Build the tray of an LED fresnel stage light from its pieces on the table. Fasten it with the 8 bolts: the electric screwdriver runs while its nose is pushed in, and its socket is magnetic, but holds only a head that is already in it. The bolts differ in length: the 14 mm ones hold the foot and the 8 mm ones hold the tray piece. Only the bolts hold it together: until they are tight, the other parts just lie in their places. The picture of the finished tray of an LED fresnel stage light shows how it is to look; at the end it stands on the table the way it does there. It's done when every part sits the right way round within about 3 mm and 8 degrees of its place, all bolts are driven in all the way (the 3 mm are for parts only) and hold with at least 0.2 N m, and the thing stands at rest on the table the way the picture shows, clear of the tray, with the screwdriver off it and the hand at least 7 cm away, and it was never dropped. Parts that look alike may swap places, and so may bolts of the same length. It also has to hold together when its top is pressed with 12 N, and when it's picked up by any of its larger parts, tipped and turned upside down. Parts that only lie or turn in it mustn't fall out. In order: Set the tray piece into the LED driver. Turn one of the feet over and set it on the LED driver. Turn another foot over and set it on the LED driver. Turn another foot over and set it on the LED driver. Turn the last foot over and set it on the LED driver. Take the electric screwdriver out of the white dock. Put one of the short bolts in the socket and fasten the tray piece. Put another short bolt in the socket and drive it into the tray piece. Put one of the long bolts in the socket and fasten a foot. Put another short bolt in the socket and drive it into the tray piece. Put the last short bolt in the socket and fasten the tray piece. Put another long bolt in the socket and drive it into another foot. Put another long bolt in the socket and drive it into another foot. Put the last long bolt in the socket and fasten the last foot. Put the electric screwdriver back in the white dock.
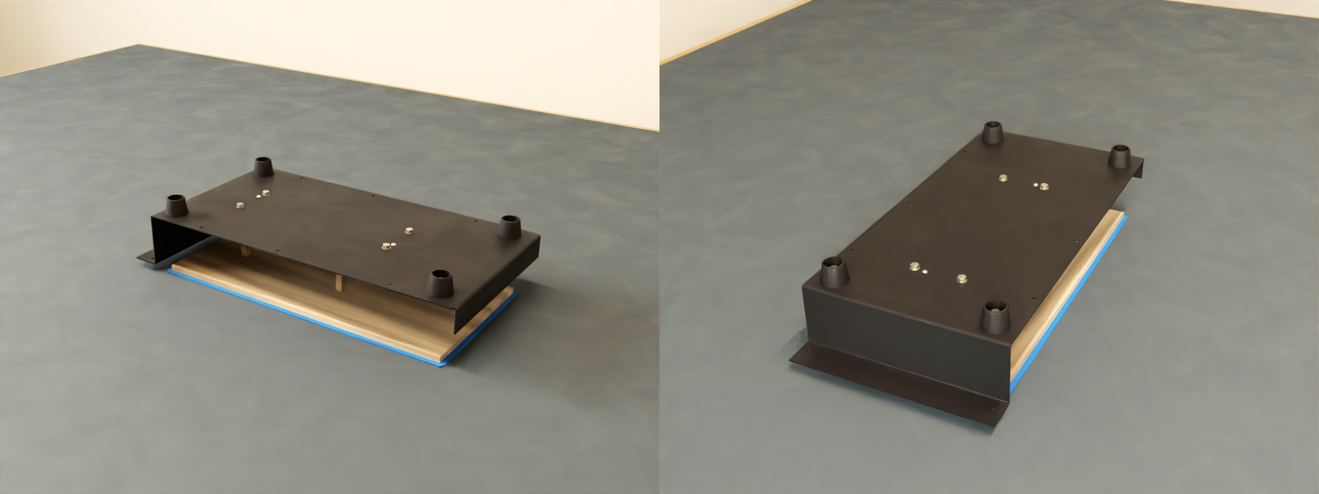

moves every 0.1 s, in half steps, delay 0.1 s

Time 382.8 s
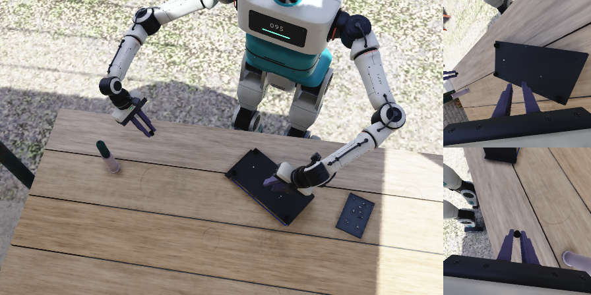C563 R425896469547586478437514424018e419836555 L523883413445579527571561466025e622829440

R610468478492518453500 L450476588528502555500
R609464476493516450500 L451474590530502554505
R608464475493516450500 L453474589530500554500e526562538
R605466478495514451500 L452472587528500555500
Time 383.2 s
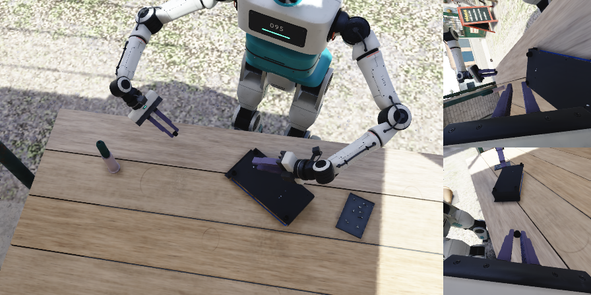C563 R445889464567566467436531430018e420839559 L514878429422548539544587479028e628839446

R606464480497512450500 L454470586528500555497
R605462478497512450500e519536511 L454474582527500554500
R604462479497510450500 L454482564520500539500e470578551
R603464482497508450500 L454490546510500520507
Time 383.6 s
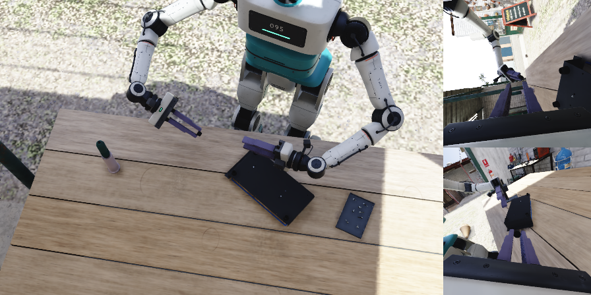C563 R471879459585533458447555435018e425849562 L503872448411504545504600499027e626859459

R595466484498506452500 L469496527504500507500
R587468485500504455500 L486498512
R571474489500502464500 L495500503
R552480492500500473500 L495500503
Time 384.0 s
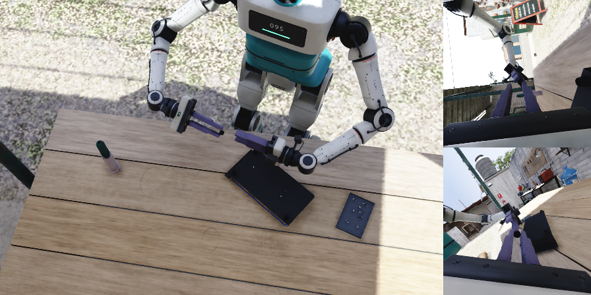C563 R488873456589507456464568437018e431858561 L499871452411500545500600501027e623862460

R527490495499500485500
R510498497 L496500502
hold
hold
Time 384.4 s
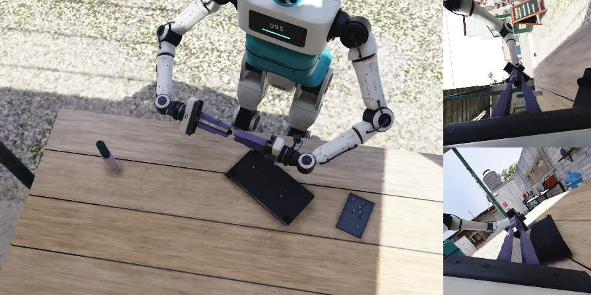C563 R493871455589498455470571436018e435863561 L498871452411500545500600501027e623862460

hold
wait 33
L498502501
L495502503
L493500504
